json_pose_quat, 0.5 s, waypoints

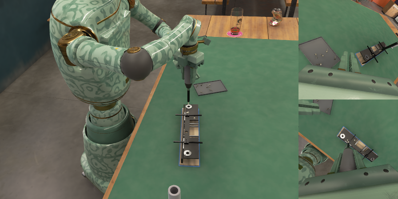R 464 -111 223, 0 0 -100, 86 -50 0, 33. L 469 77 103, 64 -52 -56, -47 -85 25, 8. Base. Camera 616 -1026 856, -26 74 -62, 96 27 -9
{"right": {"position": [0.464, -0.111, 0.223], "rotation": [0.002, 0.867, 0.498, -0.002], "gripper": 0.033}, "left": {"position": [0.469, 0.077, 0.103], "rotation": [0.222, 0.868, -0.168, 0.411], "gripper": 0.008}, "base": [0.000, 0.000, 0.000]}

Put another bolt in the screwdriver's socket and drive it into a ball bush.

{"right": {"position": [0.462, -0.131, 0.187], "rotation": [0.002, 0.867, 0.498, -0.003], "gripper": 0.001}, "left": {"position": [0.506, 0.137, 0.073], "rotation": [0.066, 0.994, 0.007, 0.082], "gripper": 0.009}}
